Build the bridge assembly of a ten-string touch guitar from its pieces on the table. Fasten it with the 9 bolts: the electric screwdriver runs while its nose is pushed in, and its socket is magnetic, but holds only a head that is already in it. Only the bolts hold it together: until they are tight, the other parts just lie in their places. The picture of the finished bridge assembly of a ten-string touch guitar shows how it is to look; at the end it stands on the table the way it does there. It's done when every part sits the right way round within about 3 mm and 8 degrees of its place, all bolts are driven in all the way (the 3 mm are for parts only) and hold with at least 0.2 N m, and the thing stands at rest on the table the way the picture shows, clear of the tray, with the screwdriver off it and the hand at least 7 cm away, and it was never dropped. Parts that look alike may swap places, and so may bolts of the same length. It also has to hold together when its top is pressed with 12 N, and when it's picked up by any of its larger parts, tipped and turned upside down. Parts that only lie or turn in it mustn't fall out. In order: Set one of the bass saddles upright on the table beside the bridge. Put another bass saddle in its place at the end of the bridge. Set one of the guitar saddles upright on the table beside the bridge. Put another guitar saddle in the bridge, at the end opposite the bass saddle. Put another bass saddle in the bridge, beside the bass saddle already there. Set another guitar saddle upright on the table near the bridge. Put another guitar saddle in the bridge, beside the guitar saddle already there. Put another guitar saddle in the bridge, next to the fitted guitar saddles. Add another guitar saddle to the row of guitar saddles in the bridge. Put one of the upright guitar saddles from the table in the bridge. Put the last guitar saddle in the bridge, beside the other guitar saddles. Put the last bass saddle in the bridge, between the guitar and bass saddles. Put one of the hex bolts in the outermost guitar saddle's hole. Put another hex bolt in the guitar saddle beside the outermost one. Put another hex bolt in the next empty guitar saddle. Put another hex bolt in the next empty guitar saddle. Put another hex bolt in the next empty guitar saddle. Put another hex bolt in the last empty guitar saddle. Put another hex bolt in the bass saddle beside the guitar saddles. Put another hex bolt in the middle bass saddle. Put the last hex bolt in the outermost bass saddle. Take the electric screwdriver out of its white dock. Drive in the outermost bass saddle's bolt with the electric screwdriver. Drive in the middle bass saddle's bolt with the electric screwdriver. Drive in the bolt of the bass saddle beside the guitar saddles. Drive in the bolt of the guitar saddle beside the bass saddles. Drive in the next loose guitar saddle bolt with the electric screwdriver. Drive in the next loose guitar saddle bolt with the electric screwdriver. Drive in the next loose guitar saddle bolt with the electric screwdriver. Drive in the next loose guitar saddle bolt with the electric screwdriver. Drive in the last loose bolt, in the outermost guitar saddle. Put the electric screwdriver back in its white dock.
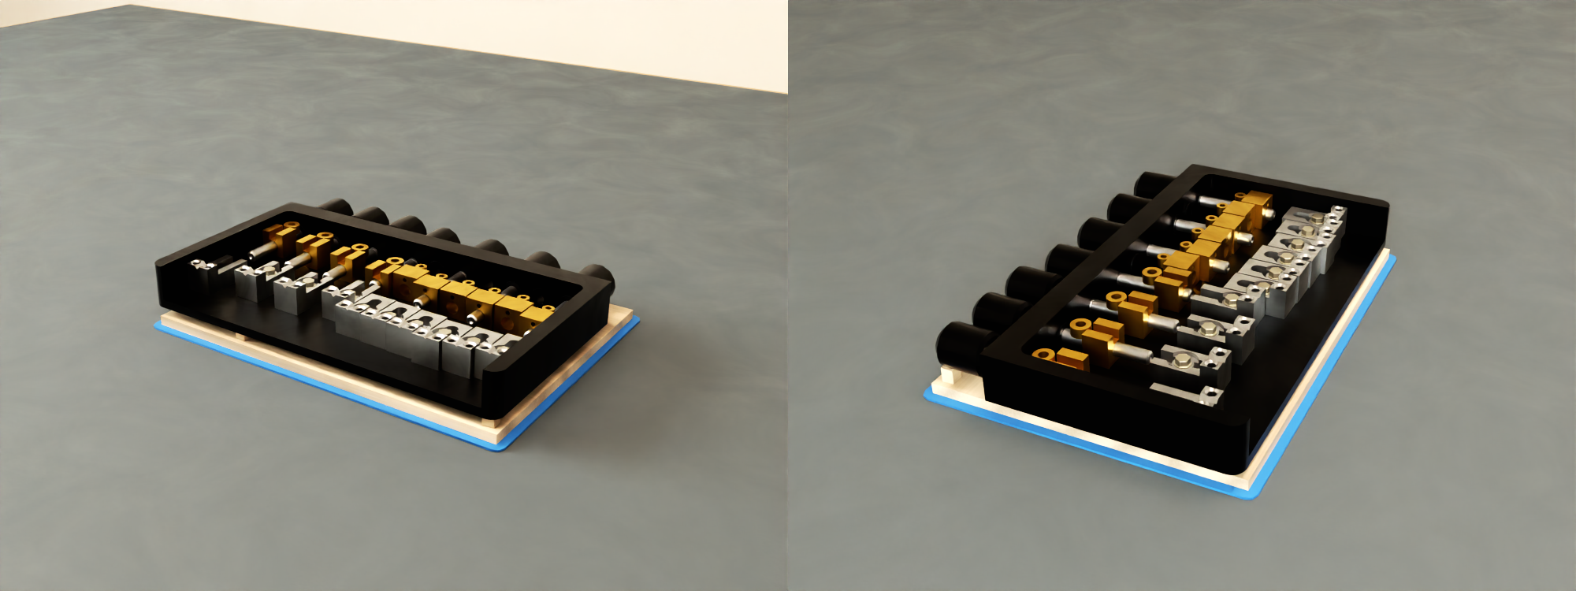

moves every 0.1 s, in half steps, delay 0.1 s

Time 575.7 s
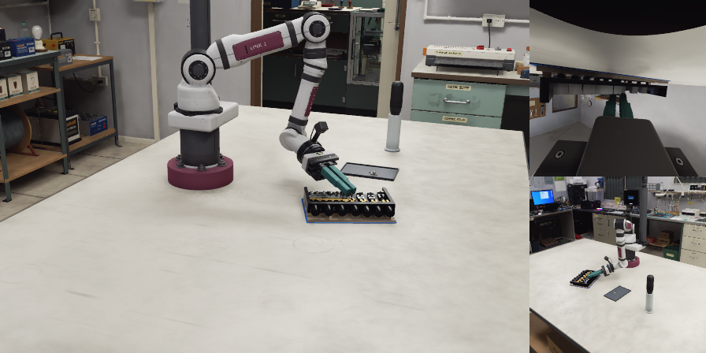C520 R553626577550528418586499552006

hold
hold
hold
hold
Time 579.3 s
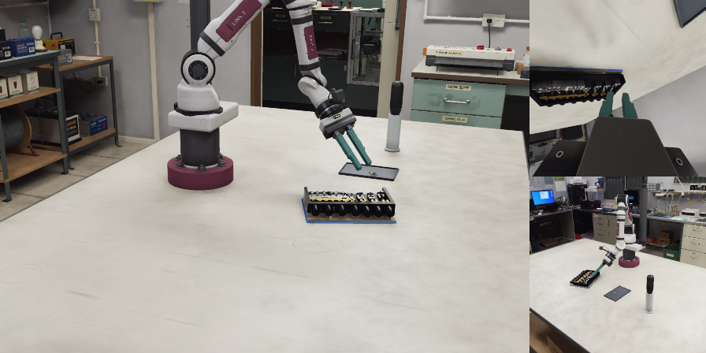C520 R564616595547570446588465531016

R527502550539514508500
R523502542533512508500
R518504537527512508500
R516504536524512509500
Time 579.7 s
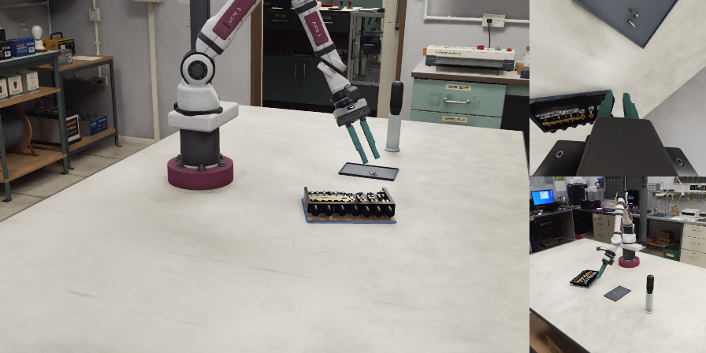C520 R569616606538586465592464511019

R514506536524512509500
R516508538526514512505
R517514547528518517500
R516520559531522522500
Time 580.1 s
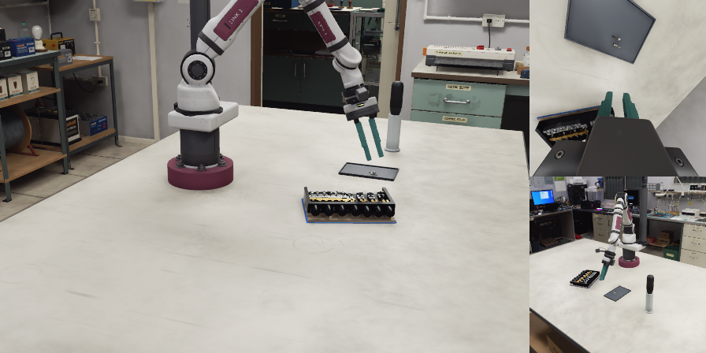C520 R573617614528593477595470496024

R511530566532526526497
R508540565529526530500
R505544552520520523507
R502544534512514514500
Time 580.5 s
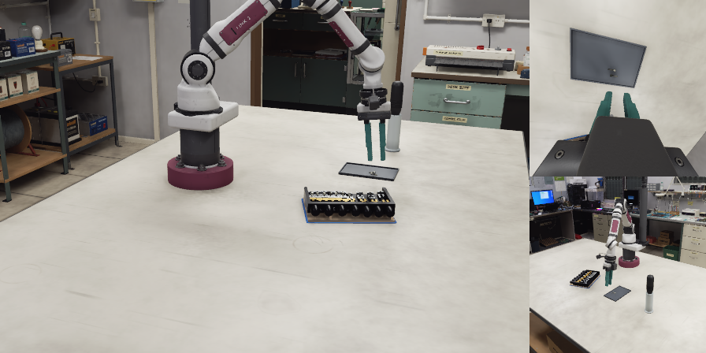C520 R576623626507600494596491474021

R501538517508508509500
R500530506
R500516500
hold
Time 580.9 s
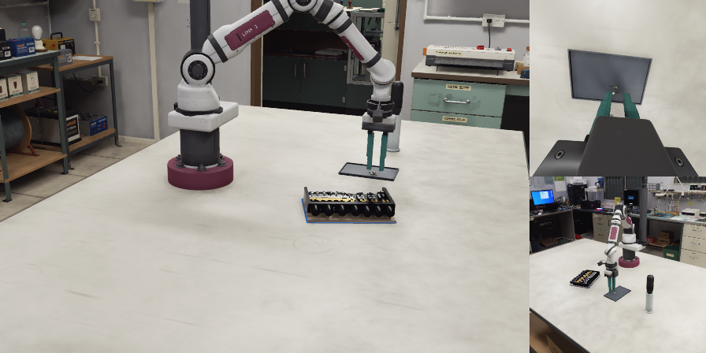C520 R577631631500600500594501467021

hold
R500500500
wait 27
R500504500500502500500
R499506502500504500500
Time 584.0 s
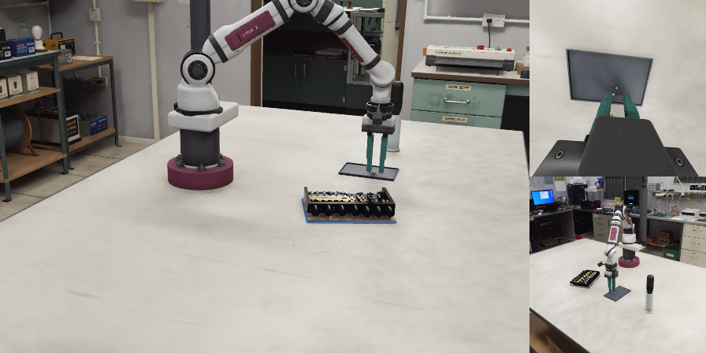C520 R577632631500600500594500467021

R498508501
R498510499
hold
R500504500
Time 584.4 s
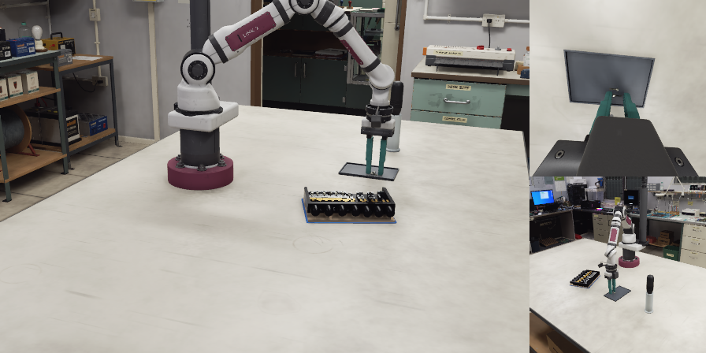C520 R576633631500600500594500465021

R500504500
hold
hold
R500500500500500500479
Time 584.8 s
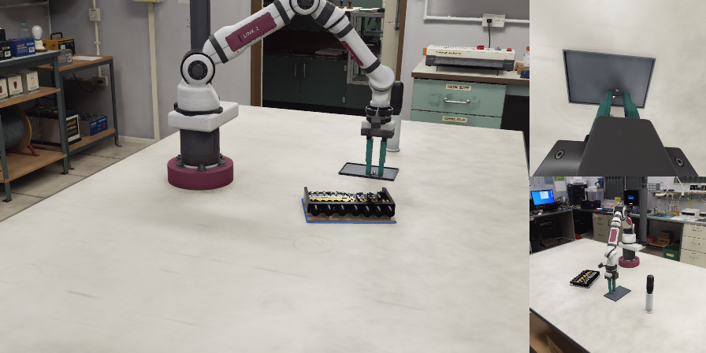C520 R576634631500600500594500465021

hold
hold
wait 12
R501492502
R501484504
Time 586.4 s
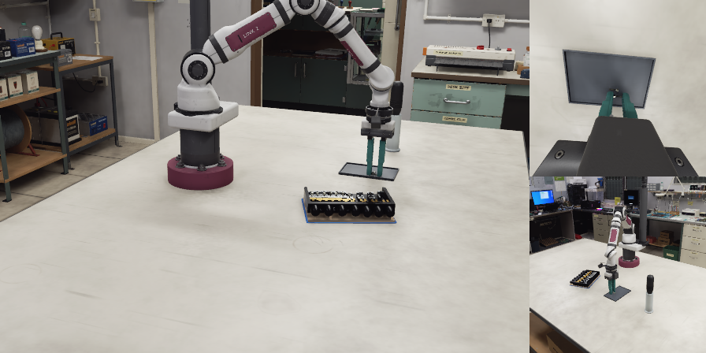C520 R576634631500600500594500465016

R505486518
R510494535
R514498542
R514500538
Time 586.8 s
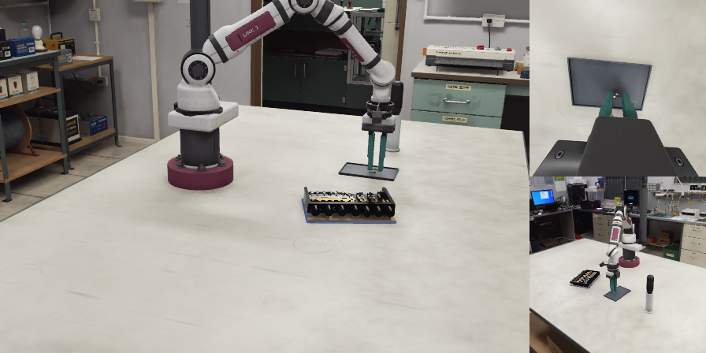C520 R578632635500600500594500465016

R510508524
R505516510
R501514502
R500506500
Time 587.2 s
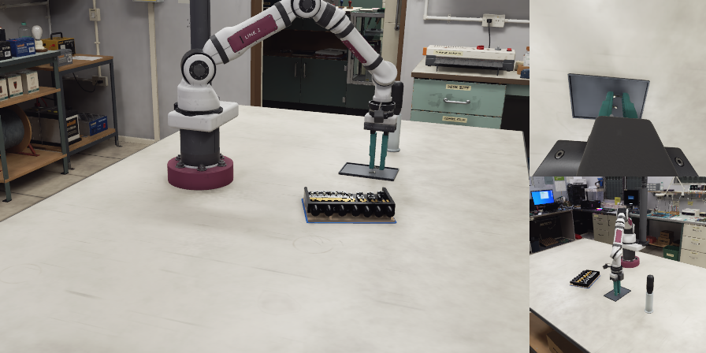C520 R580633641500600500594500465016

R500502500
hold
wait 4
R500500500500500500515
R500500500500500500505
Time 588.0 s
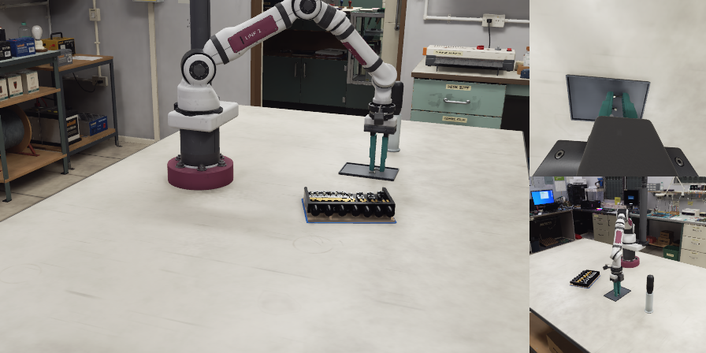C520 R580634641500600500594500465016

hold
hold
hold
R500490500500502500500
R500476500500506500500
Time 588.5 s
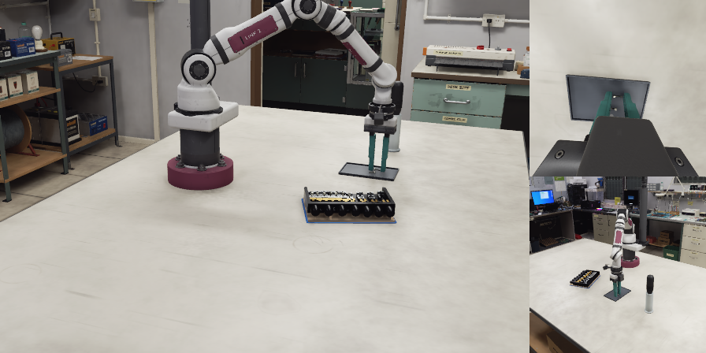C520 R580634641500600500594500465021

R498474499500520500500
R498480499499538498497
R498486501499552498507
R497490503499560498496
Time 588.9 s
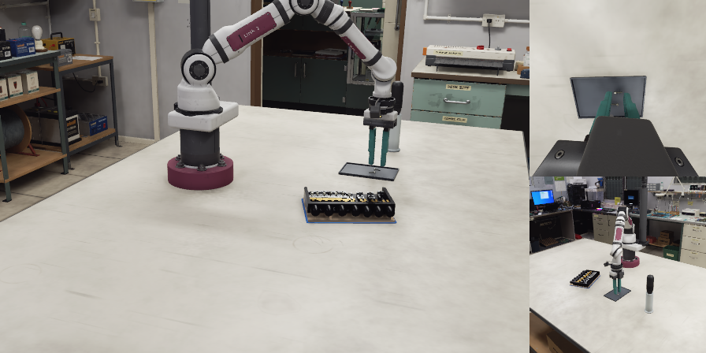C520 R579629641501600500587499451018

R496496501501564498500
R496498501501566496496
R496498501501566496500
R496498501501564496500
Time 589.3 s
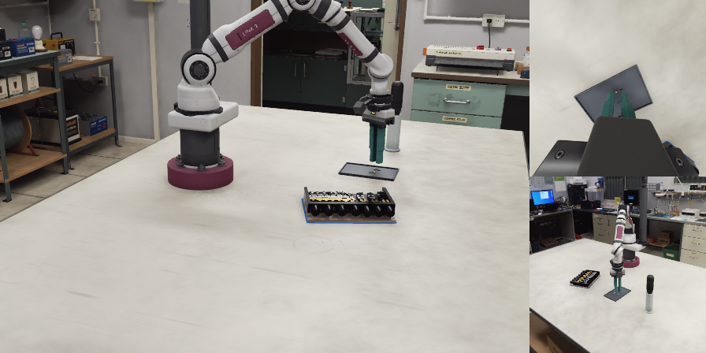C520 R579628641503600499556498417012

R495500503501564496500
R495502503501564496500
R498504501501560496500
R498504501503554497500
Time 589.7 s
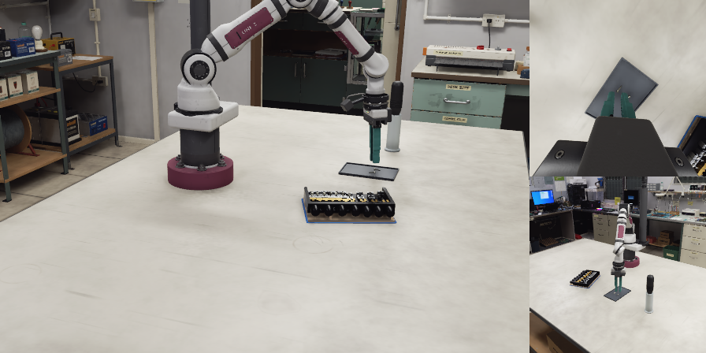C520 R578628641506600498511497401012

R498506501503548497500
R498506501503540497500
R498510501501530498500
R500512500501520498500
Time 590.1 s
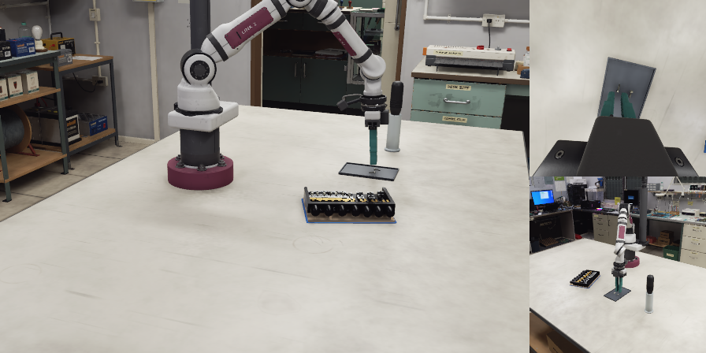C520 R577629641508600498475500403012

R500510500500512500500
hold
hold
hold
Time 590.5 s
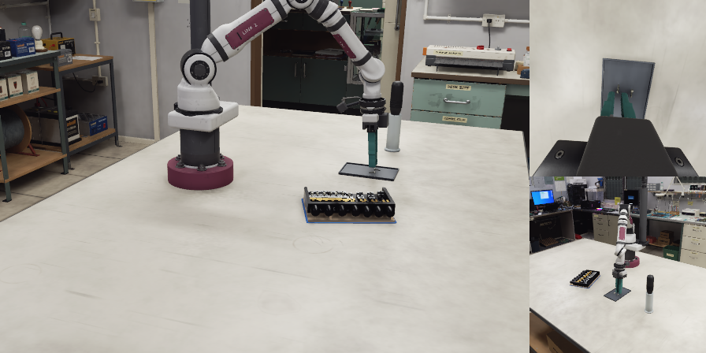C520 R577631641508600497465500406012

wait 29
R500506500501504498500
R500514500501506498500
R500518500500506500500
hold
R502502501500502500500
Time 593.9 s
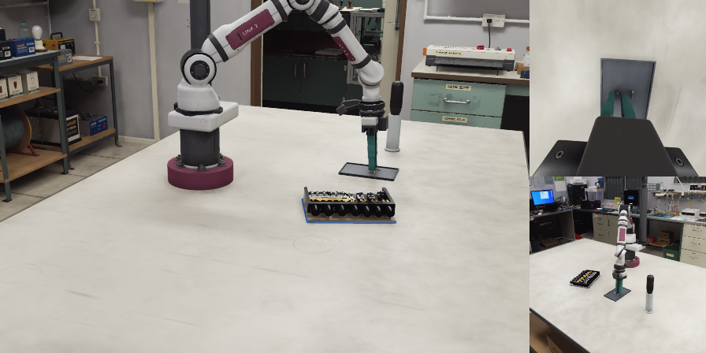C520 R577634641508600497462500408012

hold
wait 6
R500500500500500500489
hold
hold
